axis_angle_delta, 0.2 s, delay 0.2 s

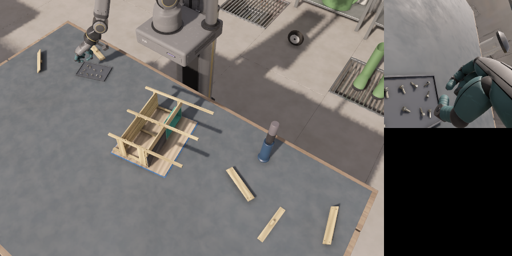R 386 -235 63, -7 -14 -99, 87 -50 1, 5, tips 14 27 90, 15 52 91, 5 36 62. Base. Camera 1033 854 1138, -48 -35 -81, -60 80 1

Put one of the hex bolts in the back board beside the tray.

position: 0.1 0.1 -1.8; rotation: -0.17 0.87 0.47 0.1; thumb: 0.0 0.0 0.0; index: 0.0 0.0 0.0; middle: 0.0 0.0 0.0
base: 0.0 0.0 0.0
